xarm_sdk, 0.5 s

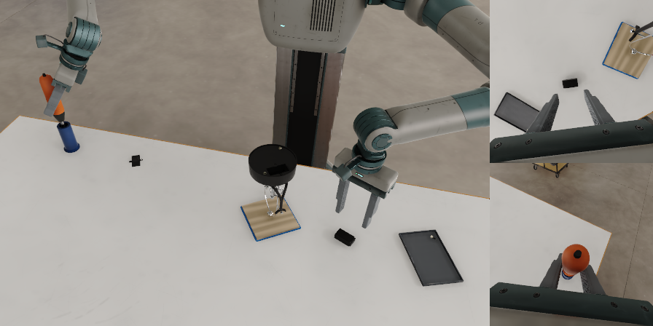R 453 -668 919, 19 -54 -82, -94 -34 0, 36. L 572 203 841, 0 0 -100, -43 -90 0, 61. Base. Camera 1274 125 1626, -71 -19 -68, -26 97 -1
right.set_servo_cartesian([453.1, -667.9, 918.6, 179.8, -34.7, -70.0])
right.set_gripper_position(242)
left.set_servo_cartesian([572.0, 203.1, 840.6, 179.9, 0.2, -25.8])
left.set_gripper_position(402)
base.move(0.0, 0.0, 0.0)

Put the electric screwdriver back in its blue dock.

right.set_servo_cartesian([452.2, -668.4, 889.5, 179.9, -34.6, -70.0])
right.set_gripper_position(176)
left.set_servo_cartesian([572.1, 203.4, 840.5, 179.9, 0.2, -25.8])
